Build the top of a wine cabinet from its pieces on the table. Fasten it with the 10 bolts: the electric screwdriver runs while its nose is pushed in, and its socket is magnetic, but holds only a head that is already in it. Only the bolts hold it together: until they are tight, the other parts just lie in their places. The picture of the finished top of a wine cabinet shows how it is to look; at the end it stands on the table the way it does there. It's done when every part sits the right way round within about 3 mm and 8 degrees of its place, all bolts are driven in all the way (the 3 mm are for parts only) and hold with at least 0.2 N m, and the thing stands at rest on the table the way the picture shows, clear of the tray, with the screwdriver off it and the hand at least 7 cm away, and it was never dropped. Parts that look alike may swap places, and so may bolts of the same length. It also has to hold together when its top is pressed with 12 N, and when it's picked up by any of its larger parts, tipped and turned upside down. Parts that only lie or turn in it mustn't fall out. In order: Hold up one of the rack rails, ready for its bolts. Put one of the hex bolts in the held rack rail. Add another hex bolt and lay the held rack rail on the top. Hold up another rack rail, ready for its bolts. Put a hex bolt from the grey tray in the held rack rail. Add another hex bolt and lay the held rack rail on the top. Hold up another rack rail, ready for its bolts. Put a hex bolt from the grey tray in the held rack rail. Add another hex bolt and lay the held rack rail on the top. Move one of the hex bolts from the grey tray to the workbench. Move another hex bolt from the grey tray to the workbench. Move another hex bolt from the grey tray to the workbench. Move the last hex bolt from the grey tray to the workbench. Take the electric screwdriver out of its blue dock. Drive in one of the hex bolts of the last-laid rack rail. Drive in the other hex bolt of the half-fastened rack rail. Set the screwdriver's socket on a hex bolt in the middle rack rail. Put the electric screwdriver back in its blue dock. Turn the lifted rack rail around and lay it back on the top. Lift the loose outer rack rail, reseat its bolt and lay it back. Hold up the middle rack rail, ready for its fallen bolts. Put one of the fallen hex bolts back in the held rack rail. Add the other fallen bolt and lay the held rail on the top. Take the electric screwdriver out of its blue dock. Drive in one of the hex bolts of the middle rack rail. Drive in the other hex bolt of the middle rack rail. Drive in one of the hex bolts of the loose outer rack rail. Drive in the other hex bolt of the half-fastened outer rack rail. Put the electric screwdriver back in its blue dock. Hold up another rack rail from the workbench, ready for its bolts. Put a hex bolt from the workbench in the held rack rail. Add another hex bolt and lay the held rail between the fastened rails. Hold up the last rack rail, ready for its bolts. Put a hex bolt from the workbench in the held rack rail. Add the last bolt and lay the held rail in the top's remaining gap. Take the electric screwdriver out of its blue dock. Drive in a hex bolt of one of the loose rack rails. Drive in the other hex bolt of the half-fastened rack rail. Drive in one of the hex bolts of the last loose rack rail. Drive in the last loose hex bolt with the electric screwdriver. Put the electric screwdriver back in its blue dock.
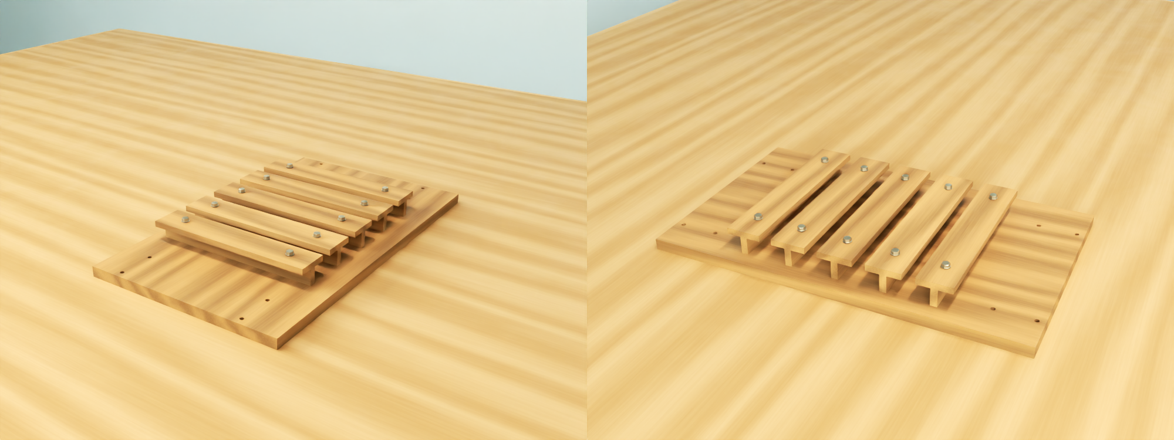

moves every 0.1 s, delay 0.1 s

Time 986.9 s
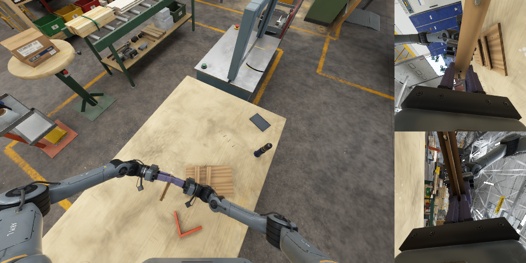C564 R460688273409477535505411455005e575646221 L463687273596520479492588546028e373606245 E500564

hold
hold
hold
hold
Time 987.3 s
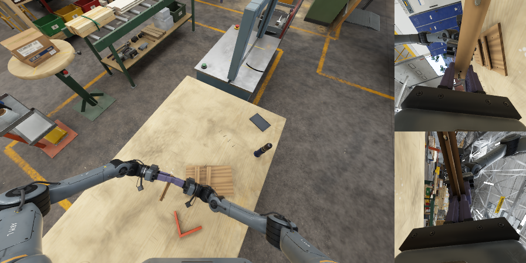C564 R460688273409477535505411455005e575646221 L463687273596520479492588546028e373606245 E500564

hold
hold
hold
hold
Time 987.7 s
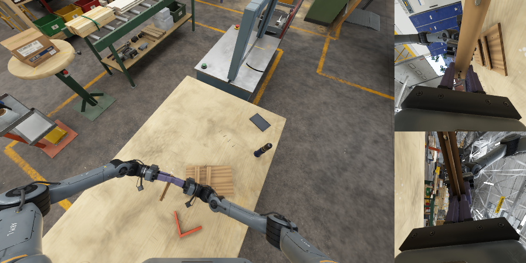C564 R460688273409477535505411455005e575646221 L463687273596520479492588546028e373606245 E500564

hold
hold
hold
hold
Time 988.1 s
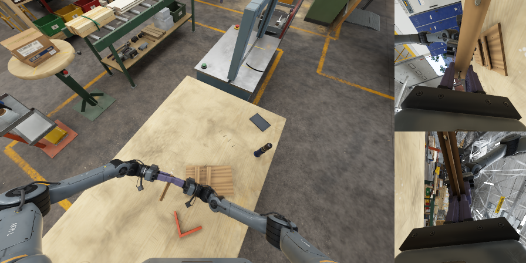C564 R460688273409477535505411455005e575646221 L463687273596520479492588546028e373606245 E500564

hold
hold
hold
hold
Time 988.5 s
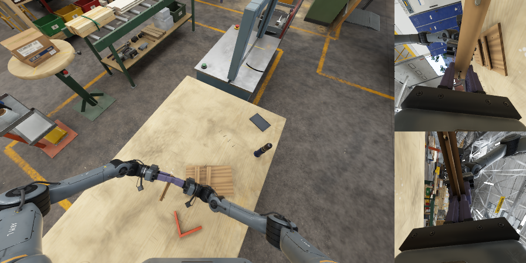C564 R460688273409477535505411455005e575646221 L463687273596520479492588546028e373606245 E500564

hold
hold
hold
hold
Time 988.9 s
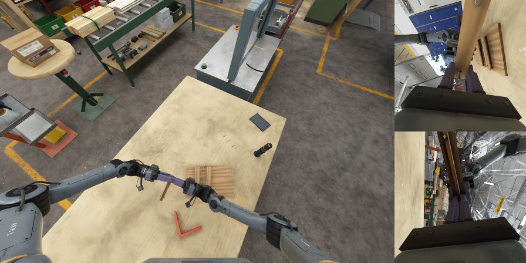C564 R460688273409477535505411455005e575646221 L463687273596520479492588546028e373606245 E500564

hold
hold
hold
hold
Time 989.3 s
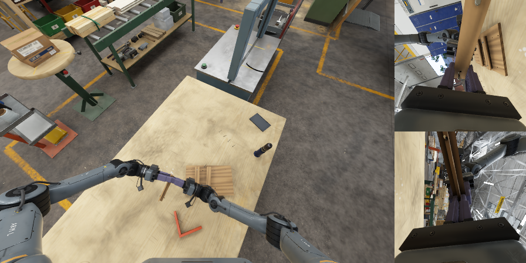C564 R460688273409477535505411455005e575646221 L463687273596520479492588546028e373606245 E500564

hold
hold
hold
hold
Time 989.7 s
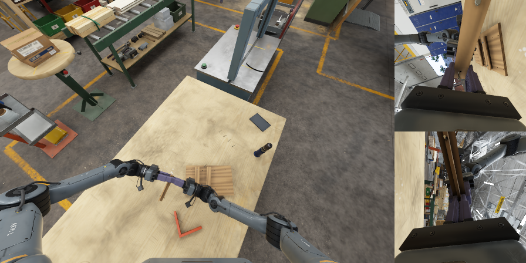C564 R460688273409477535505411455005e575646221 L463687273596520479492588546028e373606245 E500564

hold
hold
hold
hold
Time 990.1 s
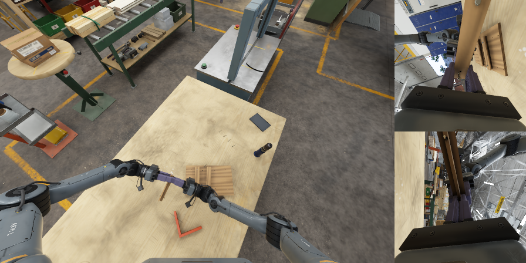C564 R460688273409477535505411455005e575646221 L463687273596520479492588546028e373606245 E500564

hold
hold
hold
hold
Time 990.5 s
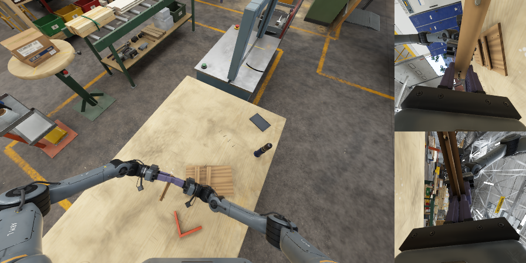C564 R460688273409477535505411455005e575646221 L463687273596520479492588546028e373606245 E500564

hold
hold
hold
hold
